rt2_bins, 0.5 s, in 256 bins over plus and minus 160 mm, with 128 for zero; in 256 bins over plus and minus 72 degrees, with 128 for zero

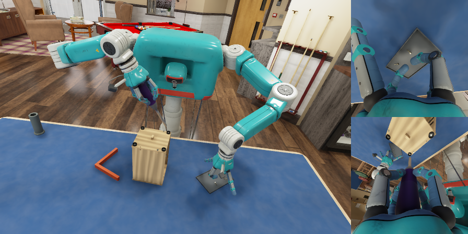R 420 -74 350, -9 49 -86, -98 9 15, 25, tips 0 -19 123, 18 0 123, 0 19 122, -19 0 123. L 475 242 51, 0 0 -100, 54 -84 0, 10, tips 0 12 111, 97 0 108, 0 -11 111, -92 0 112. Base. Camera 1038 39 695, -83 -1 -55, -9 99 11

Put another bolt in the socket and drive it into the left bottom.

0 137 189 116 142 146 94 235 128 128 128 128 128 128 128 128 128 128 128 128 128 128 128 128 128 128 235 128 128 128 128 128 128 128 128 128 128 128 128 128 128 128
